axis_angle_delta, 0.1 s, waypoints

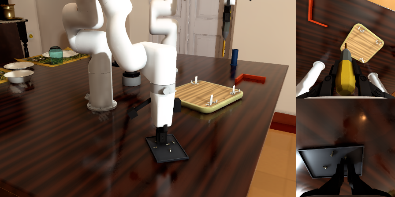R 423 -493 32, 0 0 -100, -62 79 0, 8. L 440 131 356, 0 -1 -100, 26 -96 1, 31. Camera 766 -1201 454, -45 82 -35, 88 48 0

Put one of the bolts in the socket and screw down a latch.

right position: 0.0 0.0 -0.1; rotation: 0.05 0.67 0.74 0.2; gripper: 0.9
left position: 0.1 0.0 0.1; gripper: 0.0
